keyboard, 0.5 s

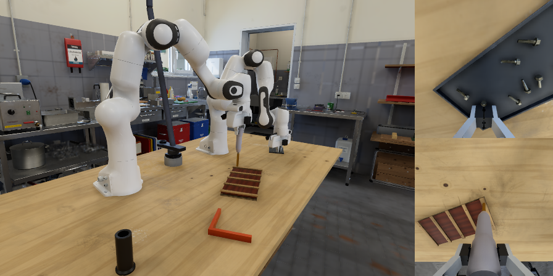R 168 252 1199, 0 100 0, 59 0 80, 35. L 489 448 1555, 0 100 0, 77 0 63, 2. Camera 464, 1 23 97, 100 -2 0

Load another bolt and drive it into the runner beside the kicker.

R> f1 x10 L> x1
